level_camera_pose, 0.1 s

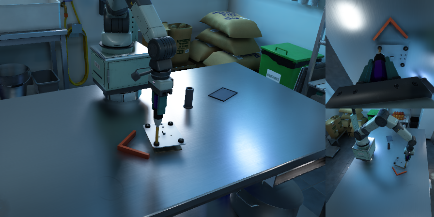R 16 559 1069, 0 100 0, -47 0 88, 32. Camera 749, 3 46 89, 100 -6 0
R504640517500600500453500588032

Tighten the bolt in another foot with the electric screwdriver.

R504641517501600500453500588000
